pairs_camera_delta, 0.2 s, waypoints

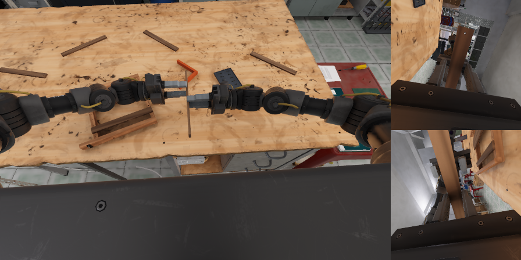R -17 -96 570, -100 6 -3, 0 43 90, 26. L -41 -145 594, 100 -5 3, 0 -43 -90, 40. Base. Camera 643, 0 -44 -90

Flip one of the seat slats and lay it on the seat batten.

R: position x=+1 y=+1 z=+0 rotation rx=+0.1 ry=+0.2 rz=-0.6 grip=-11 | L: position x=+2 y=+0 z=+0 rotation rx=-0.4 ry=-0.3 rz=-0.2
